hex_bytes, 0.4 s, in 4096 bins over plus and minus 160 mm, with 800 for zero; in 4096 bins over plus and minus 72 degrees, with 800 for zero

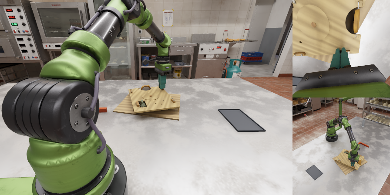R 81 254 684, 1 100 0, -34 0 94, 6. Camera 314, -1 43 90, 100 1 0

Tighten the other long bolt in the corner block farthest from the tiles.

7EC8177F47FE7FFB0CE1B
